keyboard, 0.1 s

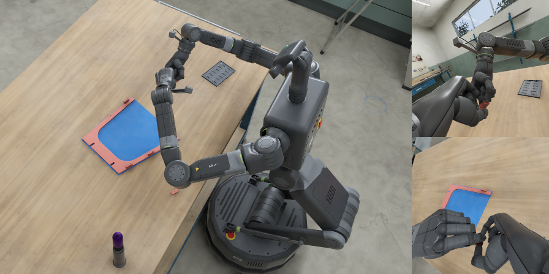R 45 1465 1340, 16 42 -89, -70 69 20, 14, tips 17 27 106, 18 67 107, 6 45 62, -10 43 56, -22 41 51. L 38 1454 1343, 24 83 50, 19 47 -86, 7, tips 15 -31 125, 15 -63 125, 7 -44 74, -10 -40 66, -21 -39 60. Base. Camera 1631, 10 80 59, 99 -12 0

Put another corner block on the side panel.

R> x14 L> x1 thumb 0 -3 0 index 0 2 0
